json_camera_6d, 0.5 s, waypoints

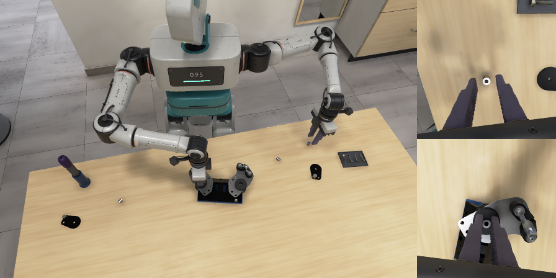R -34 167 1102, 1 55 84, -3 -84 55, 14. L 480 -2 1260, 0 54 84, 21 82 -53, 33. Base. Camera 1114, -1 -54 -84
{"right": {"position": [-0.034, 0.167, 1.102], "rotation": [-0.999, 0.034, -0.011, -0.034, -0.837, 0.546], "gripper": 0.014}, "left": {"position": [0.480, -0.002, 1.260], "rotation": [0.977, -0.180, 0.112, 0.212, 0.823, -0.527], "gripper": 0.033}, "base": [0.000, 0.000, 0.000]}

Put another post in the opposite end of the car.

{"right": {"position": [-0.034, 0.169, 1.105], "rotation": [-0.999, 0.035, -0.009, -0.034, -0.836, 0.547], "gripper": 0.029}, "left": {"position": [0.475, 0.013, 1.281], "rotation": [0.977, -0.180, 0.112, 0.212, 0.823, -0.526], "gripper": 0.032}, "base": [0.000, 0.000, 0.000]}
